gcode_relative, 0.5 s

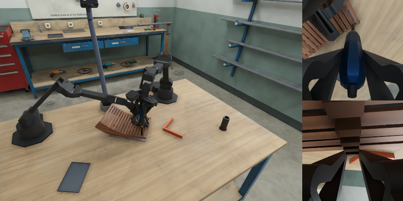R 348 147 51, 45 54 -71, -77 64 0, 17. L 407 76 199, 6 -19 -98, 96 28 0, 27. Camera 1048 -253 751, -72 43 -54, 49 87 4

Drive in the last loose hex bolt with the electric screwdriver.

T1 G91 G1 X0.0 Y0.0 Z0.0 A0.0 B0.0 C0.0 S6.8
T2 G91 G1 X0.0 Y0.0 Z0.0 A0.0 B0.0 C0.0 S16.9
